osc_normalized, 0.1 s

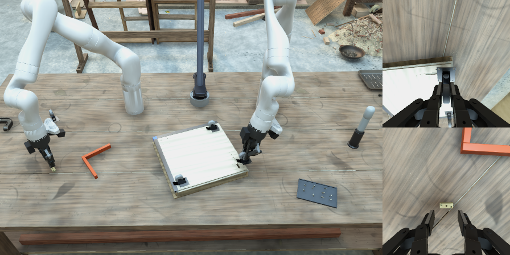R 447 -627 824, 0 0 -100, 77 63 0, 45. L 477 164 885, 7 -24 -97, 97 23 1, 14. Camera 1311 -56 1812, -73 1 -69, 1 100 0

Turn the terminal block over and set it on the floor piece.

[0.000, 0.001, 0.000, 0.000, 0.000, 0.000, -0.06, -0.007, -0.041, -0.034, -0.008, 0.001, 0.036, 1.00]
